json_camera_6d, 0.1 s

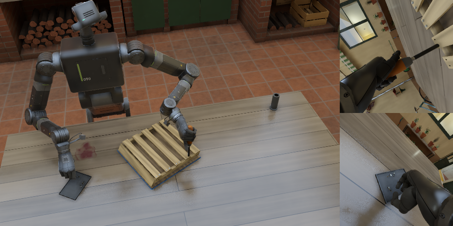R -483 317 1735, 4 73 68, 28 64 -71, 2, tips 18 34 107, 18 60 108, 7 44 74, -10 40 66, -21 39 60. L 144 123 1654, 94 35 6, 23 -72 65, 0, tips 65 -96 78, 22 -30 71, 6 -28 61, -11 -27 54, -28 -39 69. Base. Camera 1415, -4 -73 -68
{"right": {"position": [-0.483, 0.317, 1.735], "rotation": [0.958, -0.221, 0.183, 0.284, 0.643, -0.711], "gripper": 0.002, "thumb": [0.018, 0.034, 0.107], "index": [0.018, 0.060, 0.108], "middle": [0.007, 0.044, 0.074], "ring": [-0.010, 0.040, 0.066], "little": [-0.021, 0.039, 0.060]}, "left": {"position": [0.144, 0.123, 1.654], "rotation": [-0.268, 0.598, 0.755, 0.230, -0.722, 0.653], "gripper": 0.000, "thumb": [0.065, -0.096, 0.078], "index": [0.022, -0.030, 0.071], "middle": [0.006, -0.028, 0.061], "ring": [-0.011, -0.027, 0.054], "little": [-0.028, -0.039, 0.069]}, "base": [0.000, 0.000, 0.000]}

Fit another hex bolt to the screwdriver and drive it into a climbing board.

{"right": {"position": [-0.483, 0.317, 1.735], "rotation": [0.958, -0.220, 0.183, 0.284, 0.645, -0.710], "gripper": 0.002, "thumb": [0.018, 0.034, 0.107], "index": [0.018, 0.060, 0.108], "middle": [0.007, 0.044, 0.074], "ring": [-0.010, 0.040, 0.066], "little": [-0.021, 0.039, 0.059]}, "left": {"position": [0.145, 0.126, 1.658], "rotation": [-0.260, 0.594, 0.761, 0.228, -0.728, 0.646], "gripper": 0.000, "thumb": [0.064, -0.095, 0.080], "index": [0.022, -0.029, 0.067], "middle": [0.006, -0.031, 0.059], "ring": [-0.011, -0.028, 0.051], "little": [-0.028, -0.040, 0.067]}, "base": [0.000, 0.000, 0.000]}
